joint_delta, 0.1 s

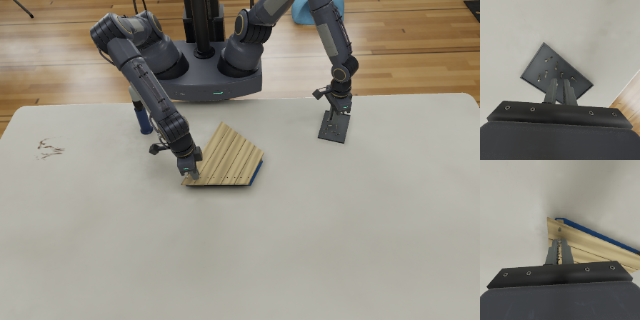R joints -11 62 12 72 -26 54 -61, 560 -2 52, -1 14 -99, -100 -9 0, 6. L joints 18 29 -36 109 7 32 52, 315 483 42, -1 0 -100, -97 -26 1, 12. Torso joints 478. Base. Camera 1290 173 1011, -63 -2 -77, 1 100 -4

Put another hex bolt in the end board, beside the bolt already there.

R500500500500500500500494 L504503506505497487489500 B500500500
